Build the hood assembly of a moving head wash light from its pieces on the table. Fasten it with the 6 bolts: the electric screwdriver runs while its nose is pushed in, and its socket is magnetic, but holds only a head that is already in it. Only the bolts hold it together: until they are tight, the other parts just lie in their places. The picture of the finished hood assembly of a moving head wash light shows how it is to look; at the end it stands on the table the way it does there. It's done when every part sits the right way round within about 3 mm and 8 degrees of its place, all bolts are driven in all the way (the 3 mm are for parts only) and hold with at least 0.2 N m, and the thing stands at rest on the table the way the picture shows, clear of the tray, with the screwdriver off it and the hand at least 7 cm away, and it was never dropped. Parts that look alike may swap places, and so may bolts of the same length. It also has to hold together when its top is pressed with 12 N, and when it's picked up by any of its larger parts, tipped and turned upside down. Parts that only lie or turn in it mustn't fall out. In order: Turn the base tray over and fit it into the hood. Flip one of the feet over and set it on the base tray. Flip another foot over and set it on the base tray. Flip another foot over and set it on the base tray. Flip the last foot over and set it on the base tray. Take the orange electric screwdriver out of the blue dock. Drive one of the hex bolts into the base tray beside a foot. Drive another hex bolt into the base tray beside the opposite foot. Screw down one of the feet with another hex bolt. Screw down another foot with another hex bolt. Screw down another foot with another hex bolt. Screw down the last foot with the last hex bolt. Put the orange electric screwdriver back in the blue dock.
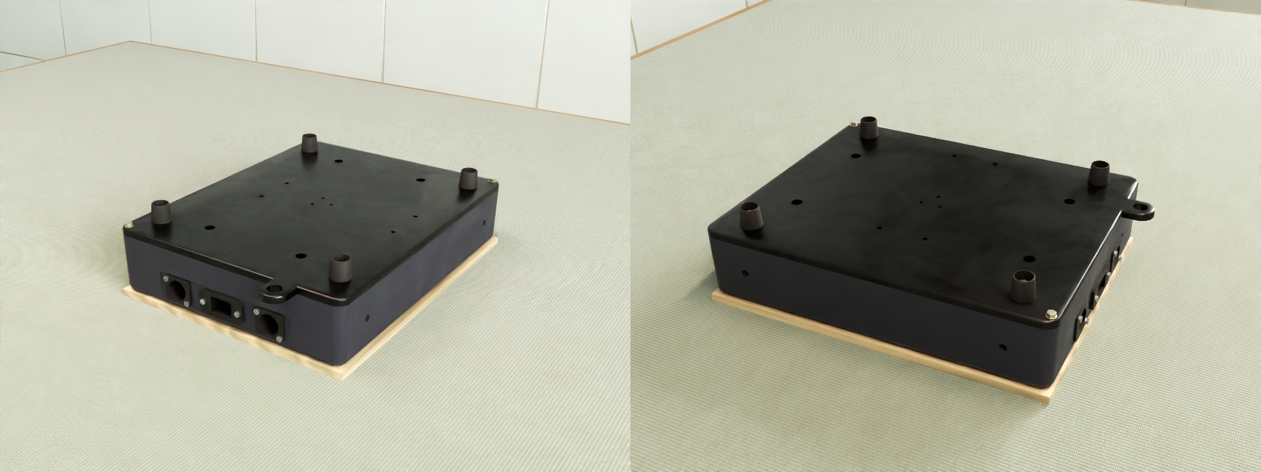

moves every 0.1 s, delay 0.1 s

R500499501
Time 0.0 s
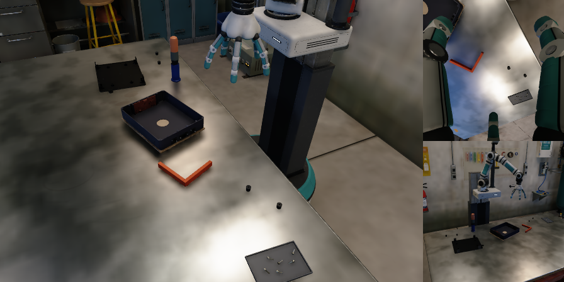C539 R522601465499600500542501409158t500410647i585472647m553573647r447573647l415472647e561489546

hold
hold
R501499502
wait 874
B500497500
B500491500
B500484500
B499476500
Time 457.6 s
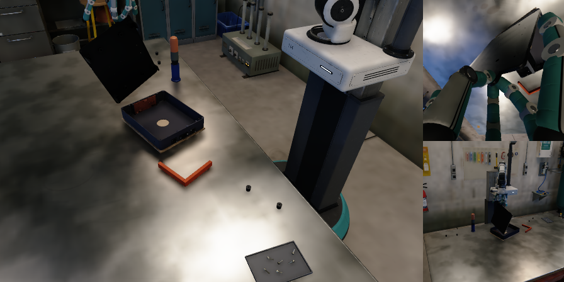C539 R423588520487599497566506425002t500491645i589471645m506507645r494507644l411471645e533517516

hold
Rt500521485
hold
hold
Rr509486489
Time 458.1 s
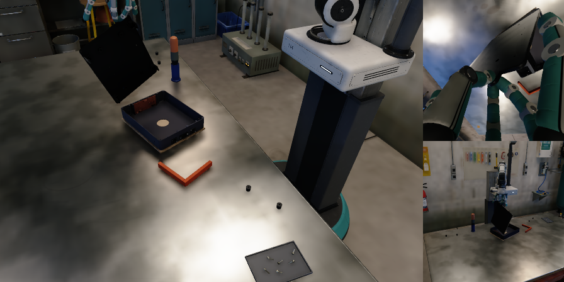C539 R423588520487599497566506425002t500491645i589471645m506507645r494507644l411471645e533517516

Rm491488491
hold
hold
hold
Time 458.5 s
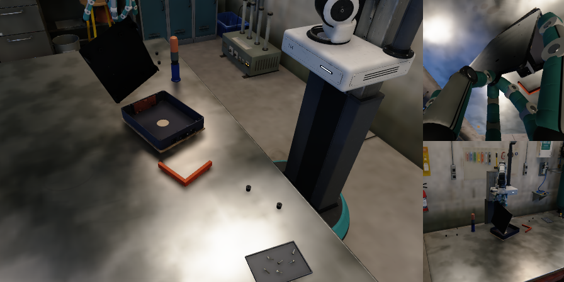C539 R423588520487599497566506425001t500491645i589471645m506507645r494507644l411471645e533517516

hold
hold
hold
hold
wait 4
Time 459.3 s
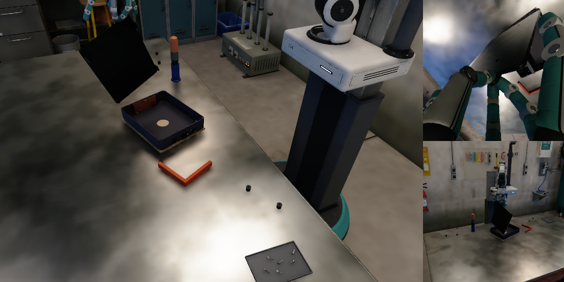C539 R423588520487599497566506425001t500491645i589471645m506507645r494507644l411471645e533517516

hold
hold
Rm492488491
hold
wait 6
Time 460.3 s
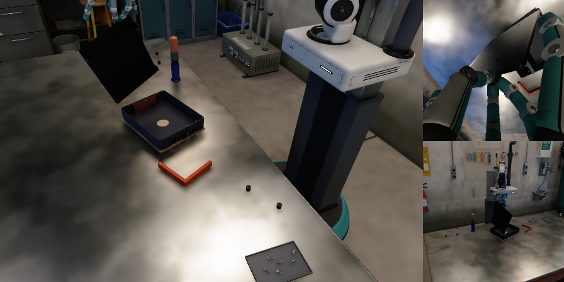C539 R423588520487599497566506425001t500491645i589471645m506507645r494507644l411471645e533517516

hold
hold
hold
hold
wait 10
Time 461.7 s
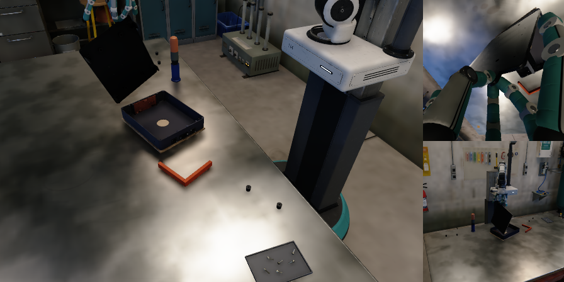C539 R423588520487599497566506425001t500491645i589471645m506507645r494507644l411471645e533517516

hold
hold
hold
hold
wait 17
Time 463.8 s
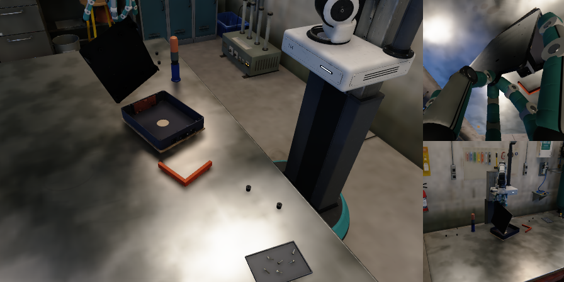C539 R423588520487599497566506425001t500491645i589471645m506507645r494507644l411471645e533517516

hold
Rm491488491
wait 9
Rr510487489
hold
hold
hold
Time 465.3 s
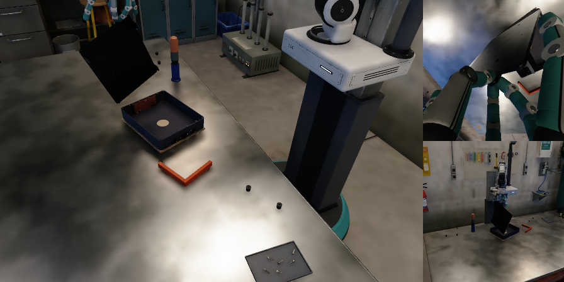C539 R423588520487599497566506425001t500491645i589471645m506507645r494507644l411471645e533517516

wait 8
Rr509487489
hold
hold
hold
hold
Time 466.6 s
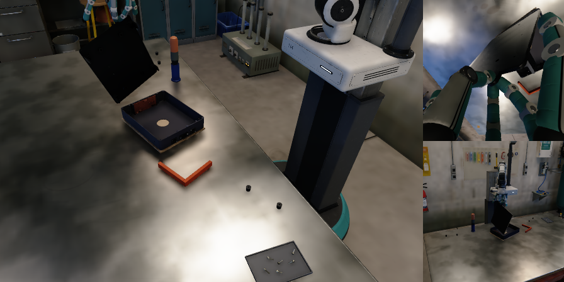C539 R423588520487599497566506425002t500491645i589471645m506507645r494507644l411471645e533517516

hold
hold
hold
hold
hold
hold
hold
hold
hold
hold
hold
hold
hold
hold
hold
hold
hold
hold
hold
hold
hold
hold
Rm491487490
hold
hold
hold
hold
hold
hold
hold
hold
hold
hold
hold
hold
hold
hold
Rt500520485
hold
hold
Rr509487490
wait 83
Rm491487489
hold
hold
Rm491487490
hold
